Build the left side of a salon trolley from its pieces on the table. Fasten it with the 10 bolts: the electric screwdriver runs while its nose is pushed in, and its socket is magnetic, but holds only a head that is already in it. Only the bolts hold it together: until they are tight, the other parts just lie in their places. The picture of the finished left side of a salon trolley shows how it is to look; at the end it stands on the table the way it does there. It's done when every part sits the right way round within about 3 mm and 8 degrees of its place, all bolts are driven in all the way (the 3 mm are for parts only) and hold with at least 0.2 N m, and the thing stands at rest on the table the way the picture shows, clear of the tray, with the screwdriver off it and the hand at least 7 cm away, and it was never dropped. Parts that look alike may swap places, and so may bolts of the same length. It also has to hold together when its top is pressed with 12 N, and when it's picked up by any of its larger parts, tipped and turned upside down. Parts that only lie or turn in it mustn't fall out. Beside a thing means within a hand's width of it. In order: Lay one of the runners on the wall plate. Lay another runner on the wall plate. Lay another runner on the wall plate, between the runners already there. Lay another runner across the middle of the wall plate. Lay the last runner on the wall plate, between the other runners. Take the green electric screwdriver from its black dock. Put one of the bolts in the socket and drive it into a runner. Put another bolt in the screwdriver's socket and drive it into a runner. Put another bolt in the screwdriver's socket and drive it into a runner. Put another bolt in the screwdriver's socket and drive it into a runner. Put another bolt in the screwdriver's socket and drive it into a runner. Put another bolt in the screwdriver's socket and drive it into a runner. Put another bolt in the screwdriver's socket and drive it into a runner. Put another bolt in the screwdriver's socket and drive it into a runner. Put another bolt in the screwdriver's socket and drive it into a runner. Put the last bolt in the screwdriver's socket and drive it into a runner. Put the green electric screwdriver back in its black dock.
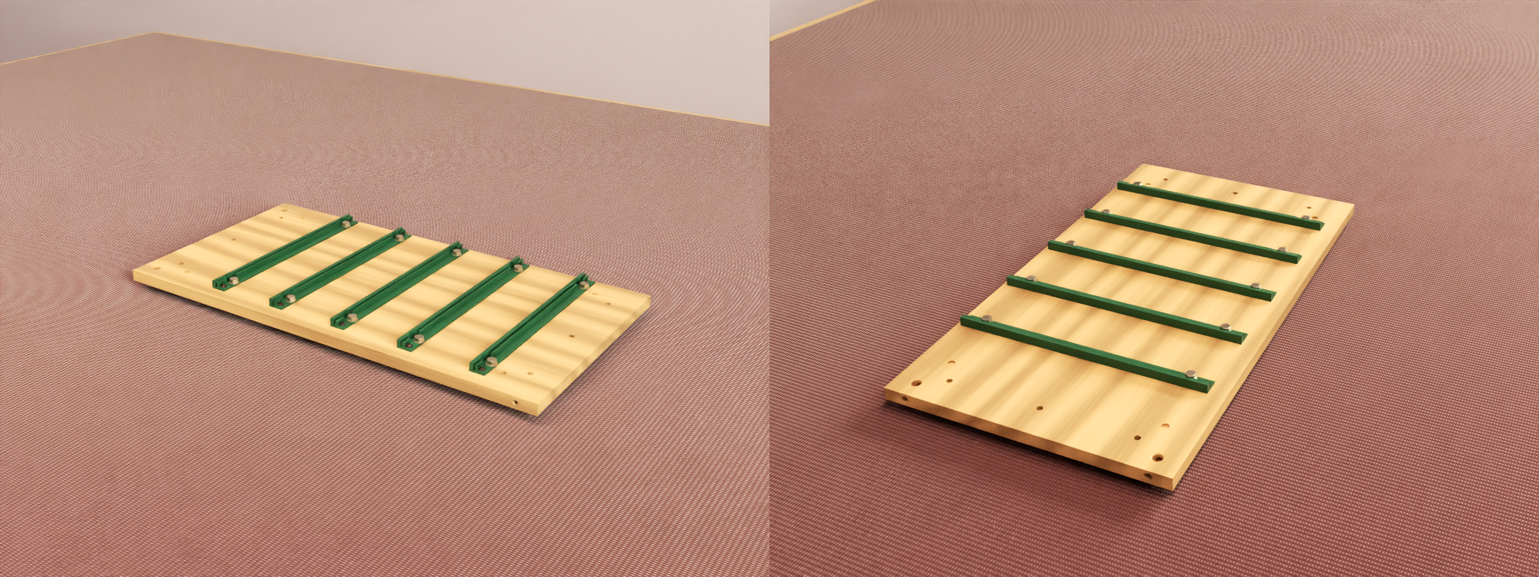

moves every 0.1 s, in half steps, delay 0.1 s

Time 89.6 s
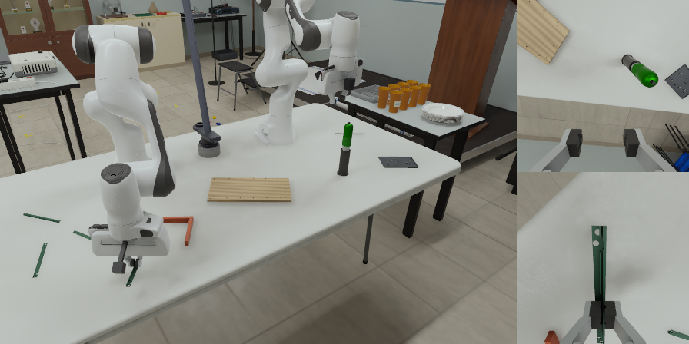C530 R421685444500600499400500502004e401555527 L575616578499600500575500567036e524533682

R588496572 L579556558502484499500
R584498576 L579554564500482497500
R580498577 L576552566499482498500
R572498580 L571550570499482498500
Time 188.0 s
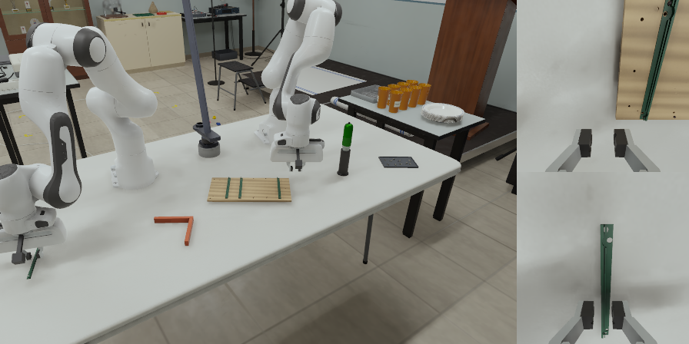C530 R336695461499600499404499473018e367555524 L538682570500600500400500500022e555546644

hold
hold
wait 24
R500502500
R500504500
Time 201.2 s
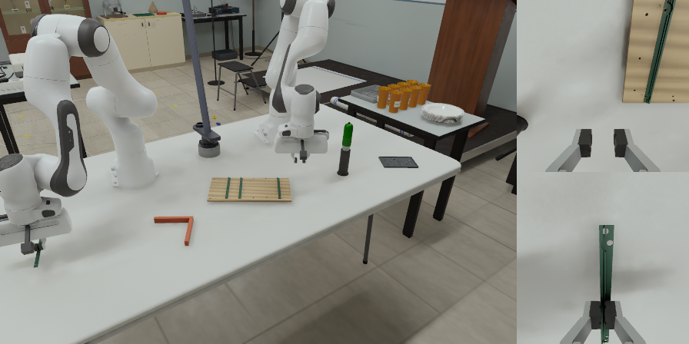C530 R343687464500600499408499461004e370548532 L543673573500600499400500500022e548539654

R611494518503454500500 L546490535
R609496519500454500500 L535494528
R608500521502454499500 L520498517
R613498521500452500500
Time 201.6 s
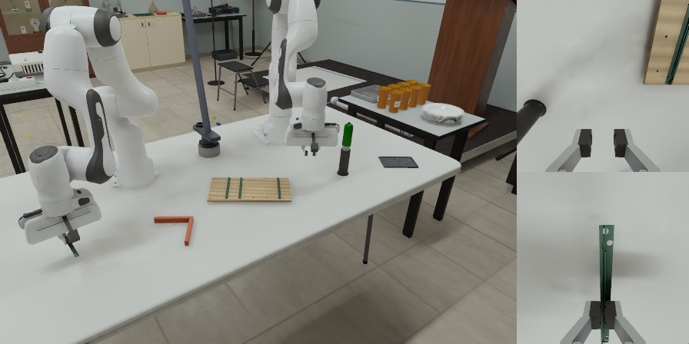C530 R365685467499600499426499433004e376544537 L553670581499600499400499500022e533536658

R613498527502452499500
R611496531499454498500 L500498500
R609496535502454499500
R609498538502454499500
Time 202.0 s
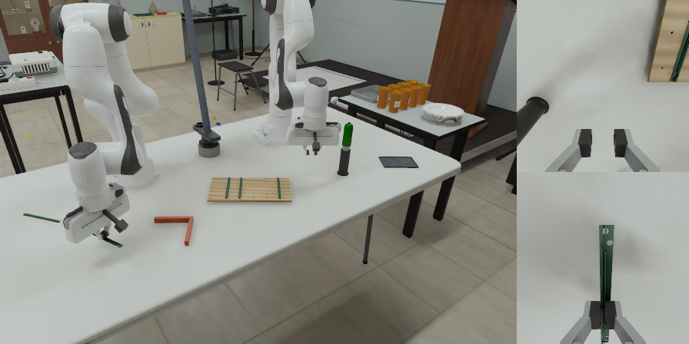C530 R389684472499600499453499412004e382543540 L554670581500600499400500500022e530536658

R606498540502454499500
R605498542500452500500
R602496544500452500500
R598496550502454499500
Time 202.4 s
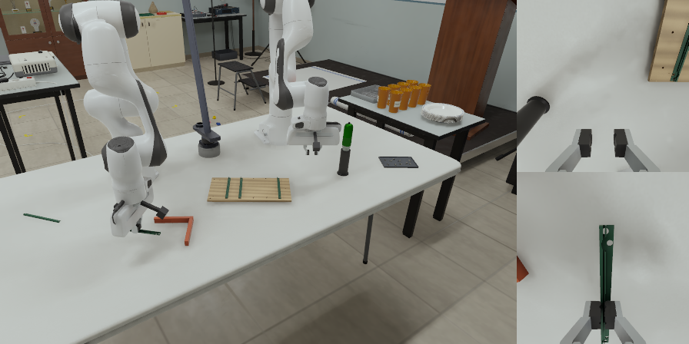C530 R412684480499600499486499401004e388541543 L554670581500600499400500500022e530536657

R597496557500454497500
R598498561499454498500
R593498562500454500500
R589498563502454499500
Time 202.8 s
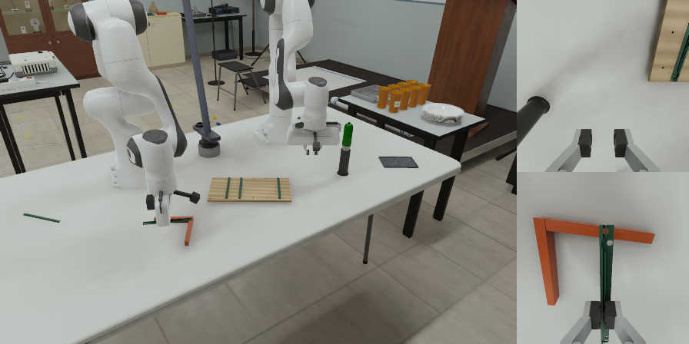C530 R433683492500600498520499402004e393541547 L554670581500600499400500500022e530536657

R586500566502452499500
R586502569502452499500
R585502574500454500500
R584502578500454500500
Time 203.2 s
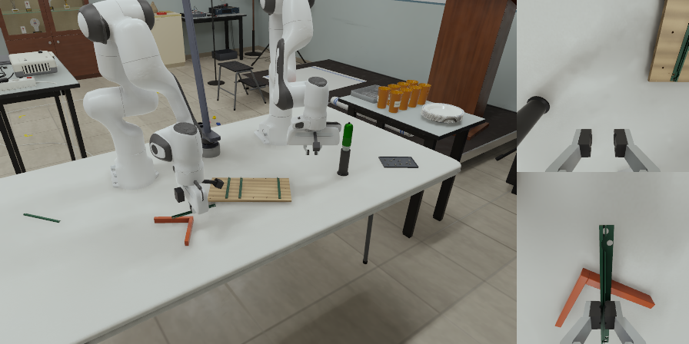C530 R449683504500600499549499413004e398541549 L554670581500600499400500500022e530536657

R579500582500454500500
R576496582502454499500
R573496588502454499500
R571502592502452499500
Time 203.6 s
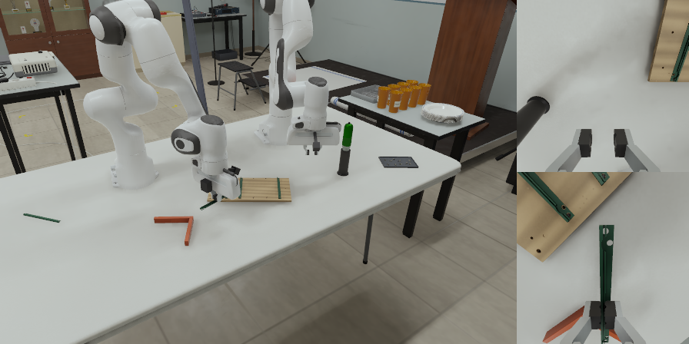C530 R468683522500600499578499437004e404542551 L554670581500600499400500500022e530536657

R570502593502452499500
R569498591502454499500
R570496590500454500500
R567502587499456498500
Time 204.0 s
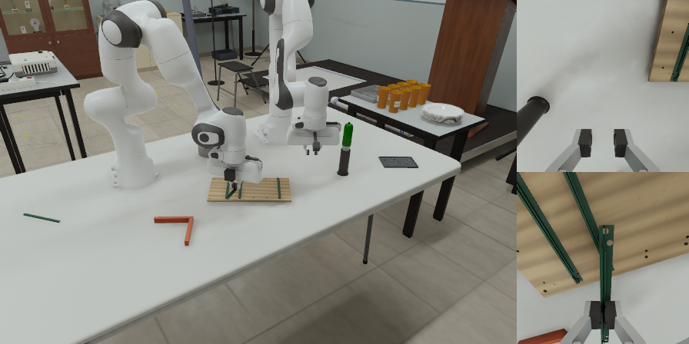C530 R483683542500600500594500467004e410544553 L554670581500600499400500500022e530536657

R558518574502460499500
R547534554502468499500
R526544530502480499500
R509542513
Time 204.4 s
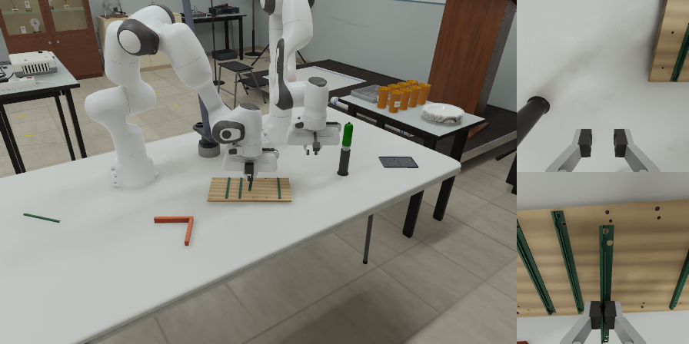C530 R496686557500600500600500496004e419549551 L554670581500600499400500500022e530536657

R500528500
hold
hold
hold
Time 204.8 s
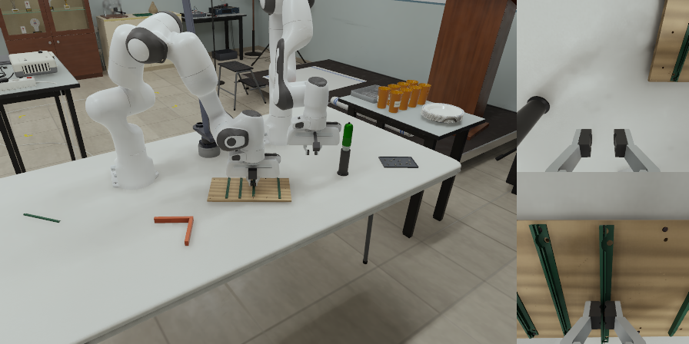C530 R497692559501600500600499500004e424553550 L554670581500600499400500500022e530536658

hold
R500500500
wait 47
R500502500
R499506498
R497508500
R497506500
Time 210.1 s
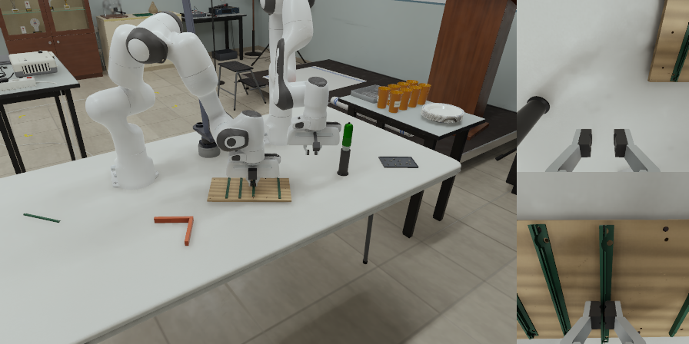C530 R497692559501600500600499499004e424554550 L554670581500600499400500500022e530536657

R500504500
R500506500
R500508500
R500506500
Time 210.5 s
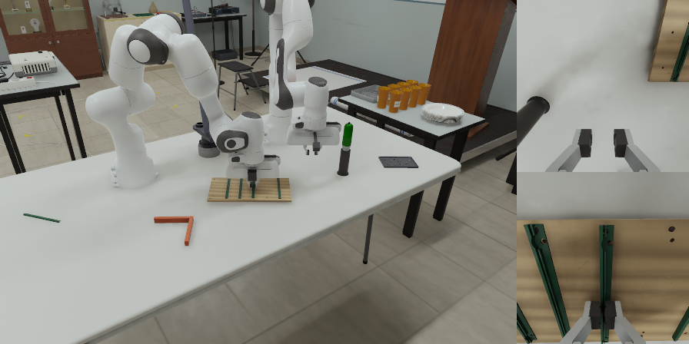C530 R497693559501600500600499499004e425554549 L554670581500600499400500500022e530536657

R500504500
hold
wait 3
Re499504493
hold
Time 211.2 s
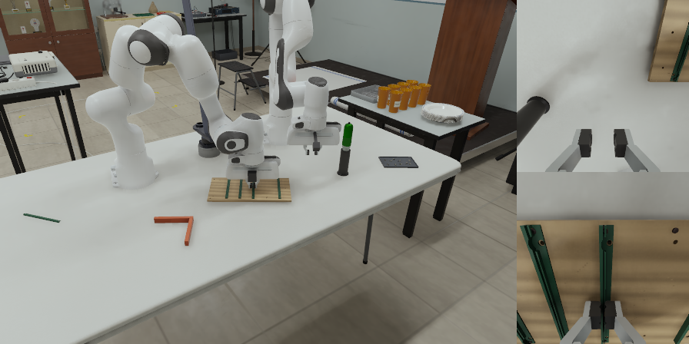C530 R497694559501600500600499499004e426555549 L554670581500600499400500500022e530536657

hold
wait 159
R500500500500500500518
hold
hold
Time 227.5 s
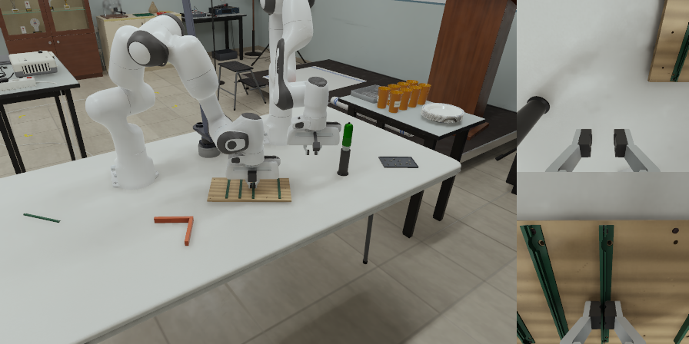C530 R497694559501600500600499499004e425555548 L554670581500600499400500500022e530536657

hold
hold
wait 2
R497482500
R493460498500502500500
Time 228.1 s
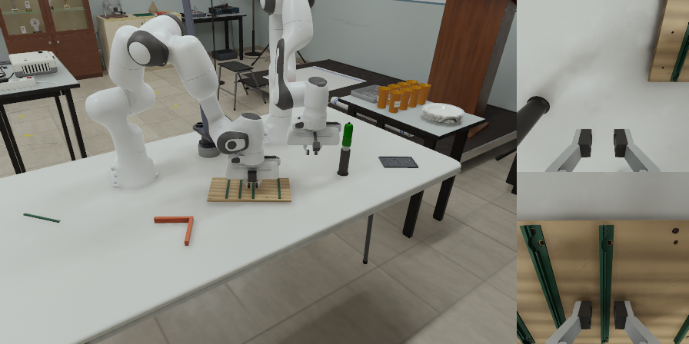C530 R497694559501600500600499499022e425555548 L554670581500600499400500500022e530536657

R479444481500520500500
R459444464500544500496
R455460439500560500500
R462482419501564502500
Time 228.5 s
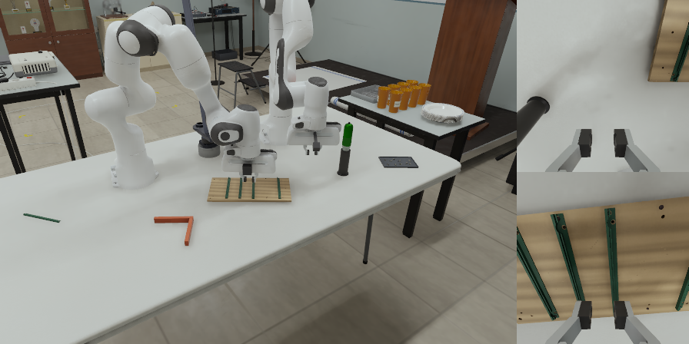C530 R492684555502600500599498484022e416547552 L554670581500600499400500500022e530536658

R462498404503564503500
R460500402501564502500
R457500405498562501500
R451502410498562501500
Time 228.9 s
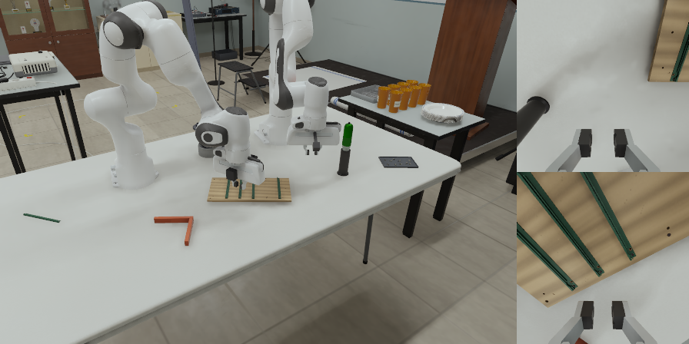C530 R485682539501600500584499446018e410544551 L554670581500600499400500500022e530536657

R444498414500562500500
R439494418500564500500
R435494422498562501500
R430498428498562501500
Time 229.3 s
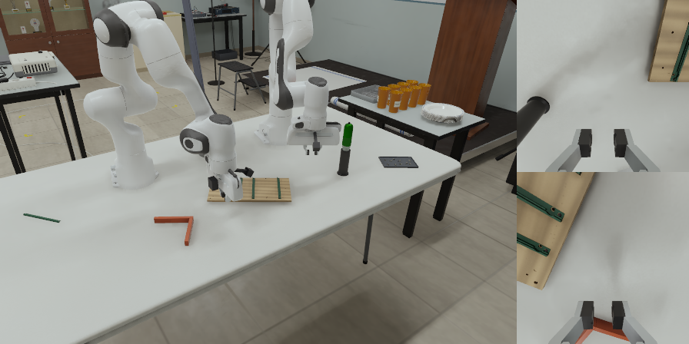C530 R472682518501600500546500411018e406543550 L554670581500600499400500500022e530536658

R426500429500562500500
R420500426500562500500
R420498429500562500500
R419498437500562503500
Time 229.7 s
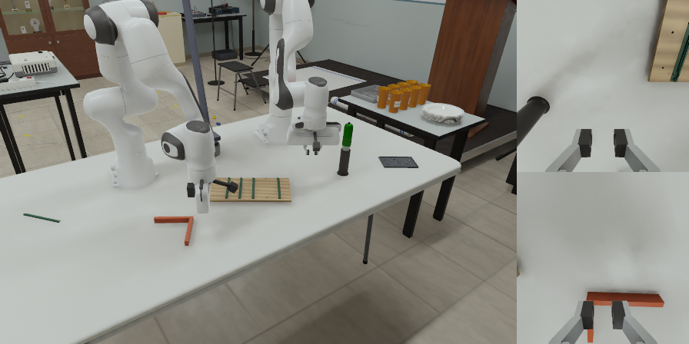C530 R459681505501600500508500400018e401542548 L554670581500600499400500500022e530536657

R419498443500562503500
R416500446498564501500
R411500450500564500500
R404502456500562500500
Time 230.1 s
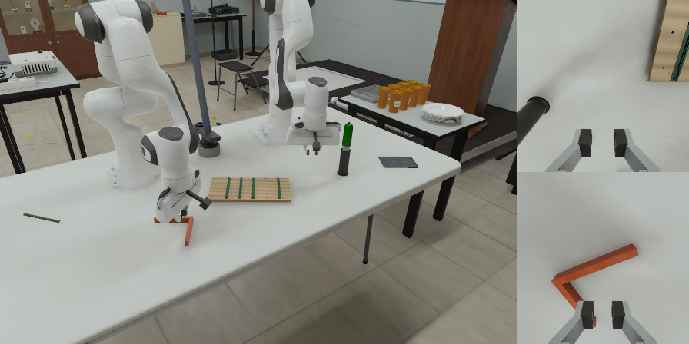C530 R439681491501600500457500410018e396541547 L554670581500600499400500500022e530536657

R398500461500562500500
R395500467500562503500
R397498470500562503500
R400500476500562500500
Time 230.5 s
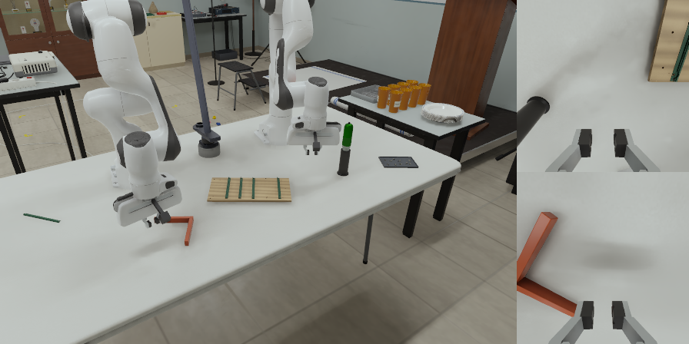C530 R418681482501600500421501439018e391541547 L554670581500600499400500500022e530536658

R401502480500562500500
R402504484500562503500
R403504492500562503500
R401502501500562500500
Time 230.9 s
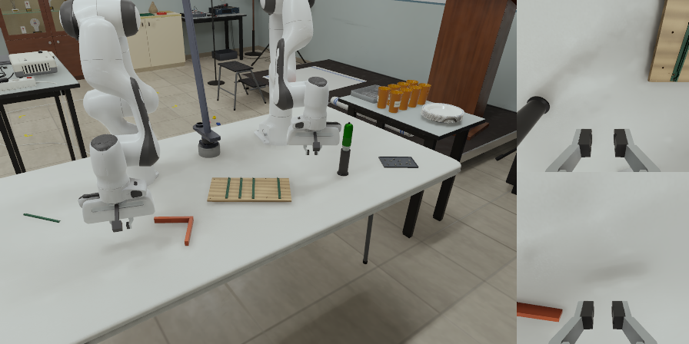C530 R397682478501600500402501480018e386540546 L554670581500600499400500500022e530536658

R399502511500562500500
R399502518500564500500
R402500521500564503500
R402498524500562503500
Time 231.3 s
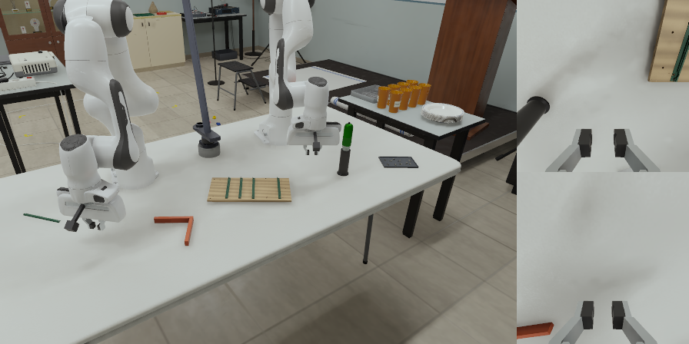C530 R376682480501600499404501527018e381540546 L554670581500600499400500500022e530536658

R402498527501562502500
R401500533500562500500
R405500540500562500500
R410502546500562500500
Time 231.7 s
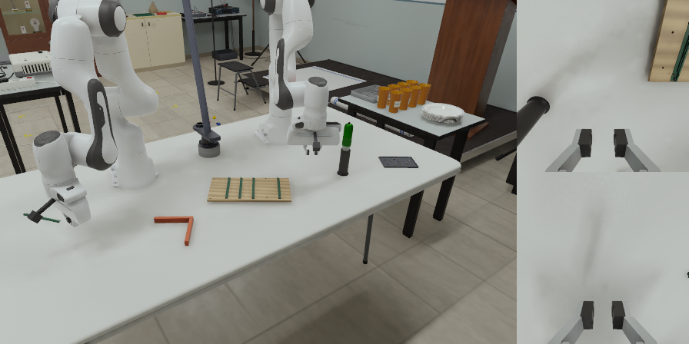C530 R355682486501600499426501567018e376539548 L554670581500600499400500500022e530536658

R410500552501562502500
R411500559501562502500
R413498565501562502500
R421500568501562502500
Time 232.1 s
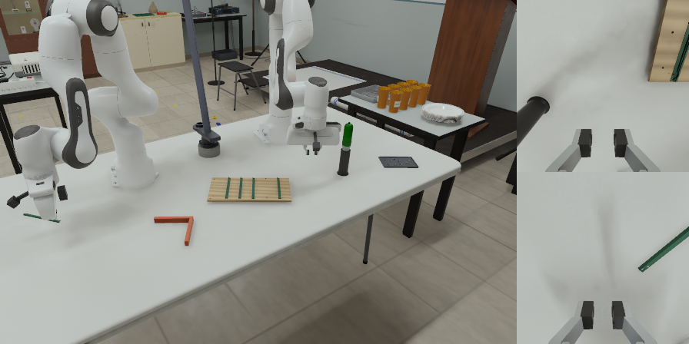C530 R336682497500600499463501593018e371538551 L554670581500600499400500500022e530536658

R430508571500562500500
R438516569500562500500
R447532549501552502500
R453548519501542502500
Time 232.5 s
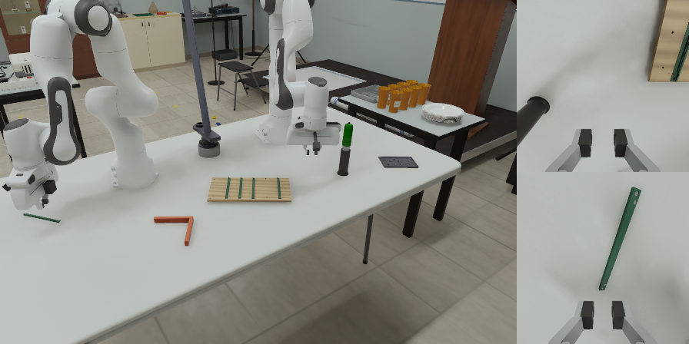C530 R321683512501600499509501600018e366538554 L554670581500600499400500500022e530536658

R472556501501524502500
R487548498
R499530498501500502500
hold
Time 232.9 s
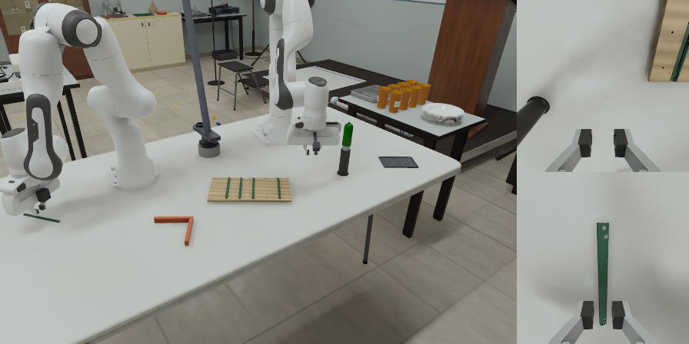C530 R314692514500600499529501596018e361545540 L554670581500600499400500500022e530536658

hold
hold
hold
hold
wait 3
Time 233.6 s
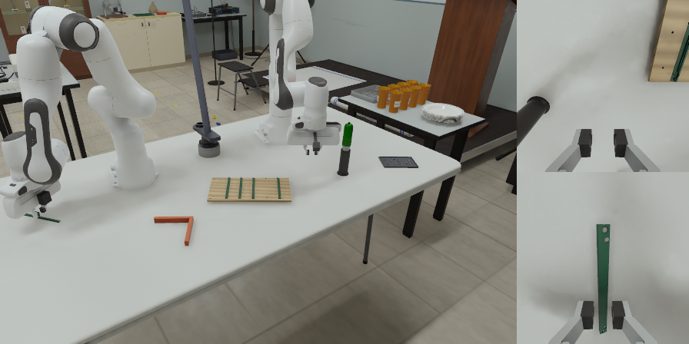C530 R314694514499600500528501596018e360546538 L554670581500600499400500500022e530536657

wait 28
R502504506
R505508515
R507510518
R505510515
R502510509
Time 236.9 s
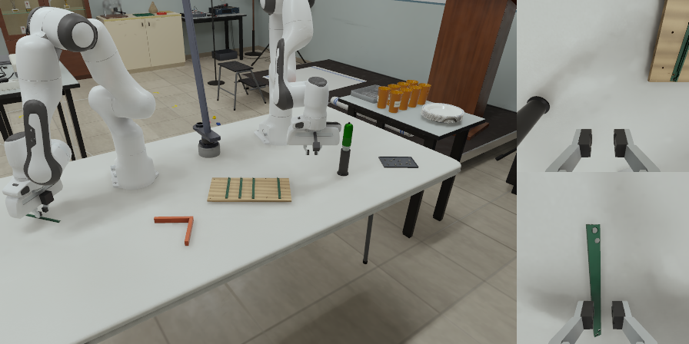C530 R315695516499600499528501596018e359546538 L554670581500600499400500500022e530536658

R501508504
R500506497
R499504496
R498504494
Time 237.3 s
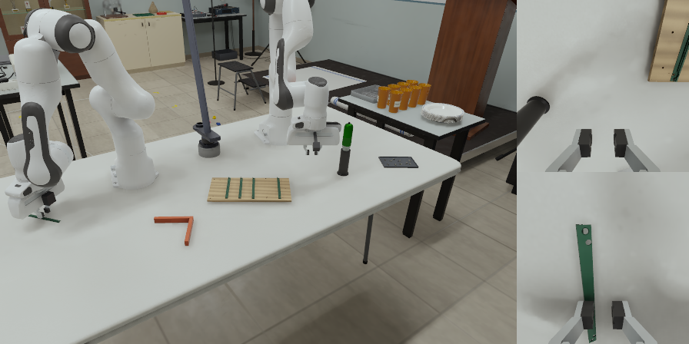C530 R316697517499600500528501596018e357547537 L554670581500600499400500500022e530536658

R498502491
R495504488
R495504485
R497504487
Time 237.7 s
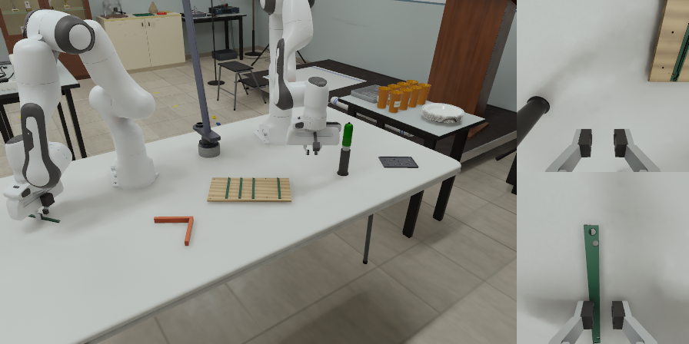C530 R315697516499600499528501596018e357548537 L554670581500600499400500500022e530536657

R497504484
R497500484
R494492484
R495492485
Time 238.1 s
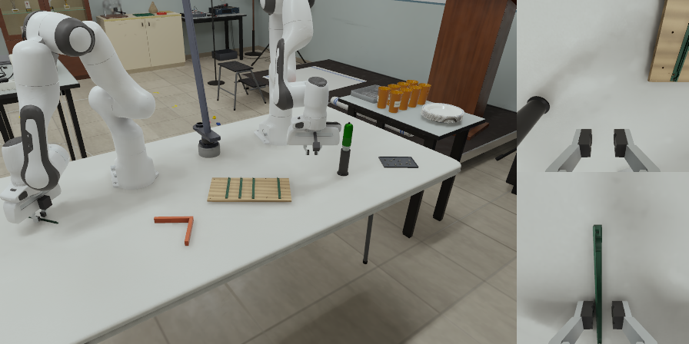C530 R314698512500600500528500596018e358549535 L554670581500600499400500500022e530536657

R497496484
R494498484
R494500484
R495498485
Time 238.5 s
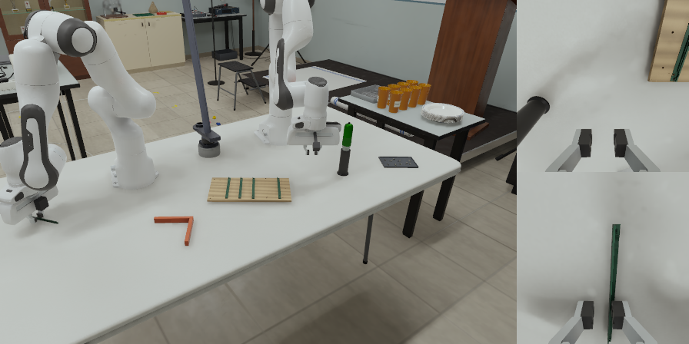C530 R313696509499600500528500596018e359549534 L554670581500600499400500500022e530536657

R498498489
R499496496
R501494504
R503494513
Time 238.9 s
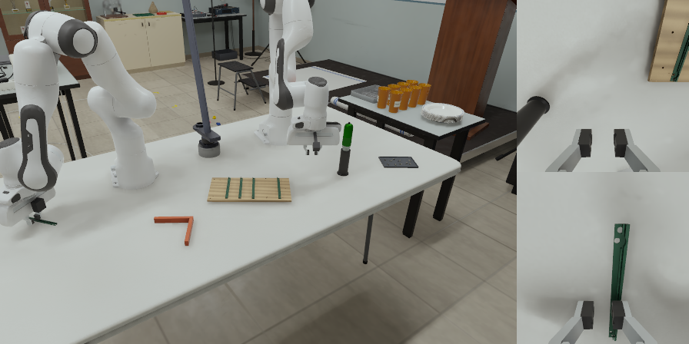C530 R313696507499600500528500596018e360549534 L554670581500600499400500500022e530536657

R504496517
R506500519
R505500512
hold
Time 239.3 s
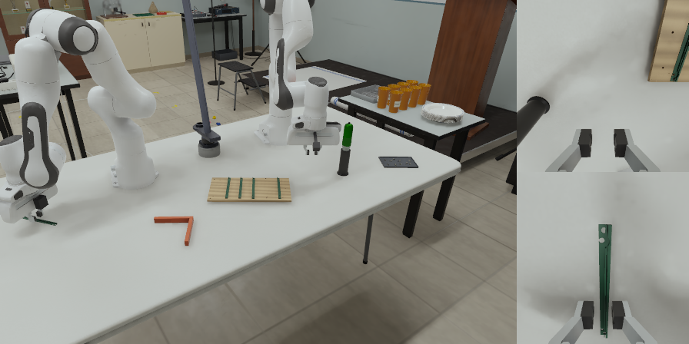C530 R313695510499600499529501596018e360548536 L554670581500600499400500500022e530536658

R500500503
hold
hold
hold
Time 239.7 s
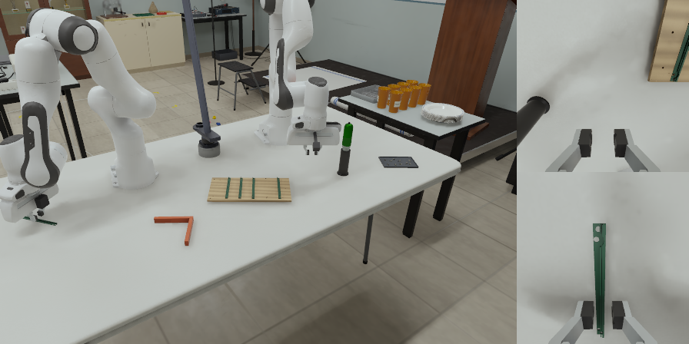C530 R314695511499600499528501596018e360547536 L554670581500600499400500500022e530536658

Re509502492
hold
hold
hold
hold
